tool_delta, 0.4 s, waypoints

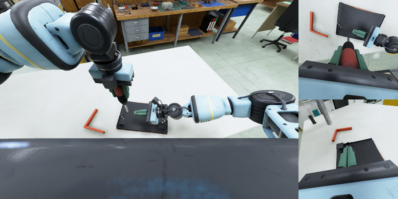R -68 499 245, -92 36 14, 13 -4 99, 2. L -105 295 224, 0 100 -2, 99 0 -12, 36. Base. Head 0 56. Camera 1364, 0 83 56, 100 0 0

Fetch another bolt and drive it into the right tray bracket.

R516460505465509516498 L500500529500500500464 B500500500
